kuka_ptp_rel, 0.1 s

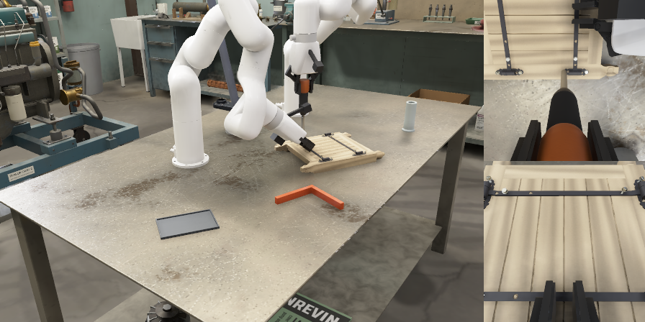R joints 51 32 -38 162 -48 -69 9, 374 -96 58, 38 65 -66, 86 -51 0, 14. L joints 143 -48 -71 124 -46 80 -121, 309 -11 226, 0 -1 -100, -51 -86 1, 37. Camera 1088 -1303 596, -58 71 -39, 78 62 -3

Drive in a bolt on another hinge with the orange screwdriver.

R: GRIP(14.3)
L: PTP_REL {A1 -0.80, A2 -0.01, A3 1.14, A4 -0.70, A5 0.60, A6 1.15, A7 -0.63}
L: GRIP(0.0)
